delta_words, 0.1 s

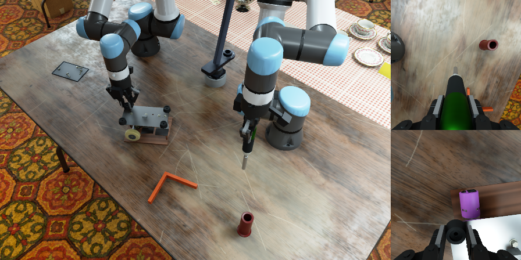R -274 975 922, 2 100 0, 97 -2 -23, 27. L 153 758 601, 0 100 0, -46 0 -89, 31. Camera 1859, 0 78 63, 100 0 0

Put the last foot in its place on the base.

R down 1 open 10 L up 1 tipaway 0 close 30
